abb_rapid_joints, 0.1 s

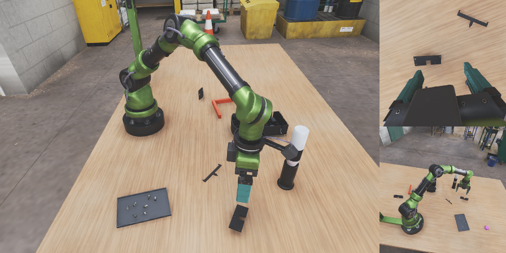R joints 33 46 -26 71 -3 80 108, 354 -390 100, -1 0 -100, 17 99 0, 94. Camera 260 -793 579, -7 80 -60, 100 5 -5
MoveAbsJ [32.9,46.2,-25.7,70.5,-3.2,80.2,107.7], vmax, fine, tool0;
g_MoveTo 94.0;

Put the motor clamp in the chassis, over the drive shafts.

MoveAbsJ [37.1,54.6,-27.0,61.1,-0.3,81.7,112.7], vmax, fine, tool0;
